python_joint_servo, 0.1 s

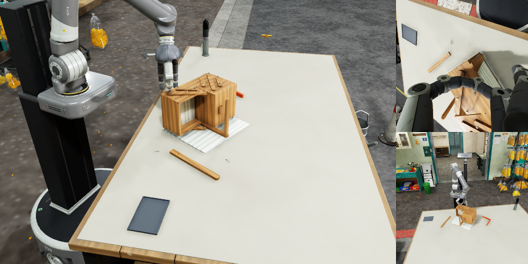R joints 3 6 44 124 -52 69 -84, 435 165 204, 23 -33 -92, -53 75 -40, 0, tips 0 -12 157, 30 112 166, 0 7 159, -30 113 166. Torso joints 663. Base. Camera 1168 -934 855, -40 73 -55, 88 48 0
arm.servo_j([0.049, 0.107, 0.772, 2.164, -0.910, 1.210, -1.464])
arm.gripper.move(0.000)
arm.move_thumb(0.000, -0.012, 0.157)
arm.move_index(0.030, 0.112, 0.166)
arm.move_middle(0.000, 0.007, 0.159)
arm.move_ring(-0.030, 0.113, 0.166)
torso.move(0.663)
base.move(0.000, 0.000, 0.000)

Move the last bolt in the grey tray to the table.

arm.servo_j([0.047, 0.107, 0.771, 2.163, -0.910, 1.212, -1.465])
arm.move_thumb(0.000, -0.011, 0.157)
arm.move_middle(0.000, 0.006, 0.159)
torso.move(0.667)
